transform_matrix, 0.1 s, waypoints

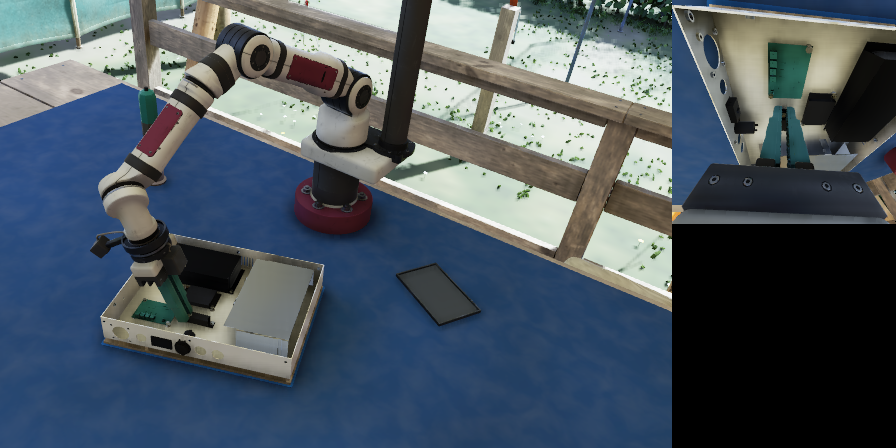R 451 -8 34, -19 23 -96, -93 -36 10, 6. Camera 969 546 768, -71 -39 -58, -54 84 9
matrix: 0.319 -0.929 -0.185 0.451 -0.906 -0.356 0.227 -0.008 -0.277 0.095 -0.956 0.034; gripper: 0.006

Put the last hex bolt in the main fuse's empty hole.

matrix: 0.319 -0.930 -0.182 0.451 -0.904 -0.356 0.236 -0.008 -0.285 0.089 -0.954 0.033; gripper: 0.000
